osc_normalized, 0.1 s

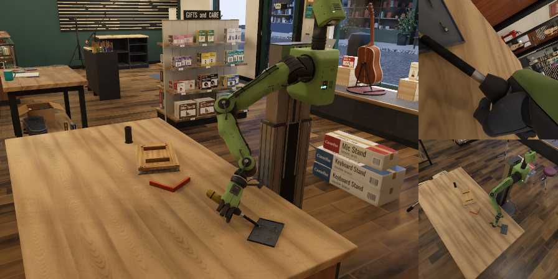R 286 -648 10, -21 -41 -89, 73 -67 13, 0, tips 35 65 102, 20 39 66, 5 37 66, -9 35 60. Base. Camera 1267 -1285 750, -81 48 -34, 50 86 1

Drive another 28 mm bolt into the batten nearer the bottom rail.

[0.003, 0.004, -0.002, 0.000, 0.000, 0.000, 1.00, 0.000, 0.000, 0.000, 0.000, 0.000, 0.000, 0.000, 0.000, 0.000, 0.000, 0.000, 0.000, 0.000, 0.000, 0.000]
